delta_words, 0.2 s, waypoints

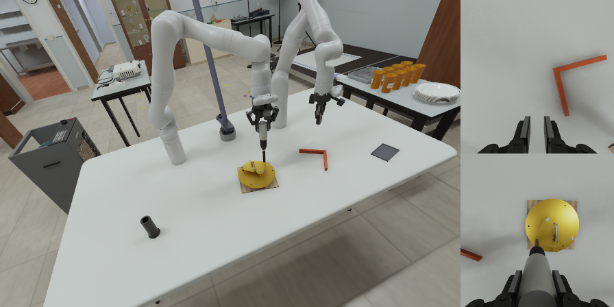R 71 495 774, -1 100 1, -99 -1 -12, 37. L 361 580 916, 0 100 -1, -51 0 -86, 17. Camera 749, -9 63 78, 99 14 0

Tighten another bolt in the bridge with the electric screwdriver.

R down 3 tipaway 0 close 10
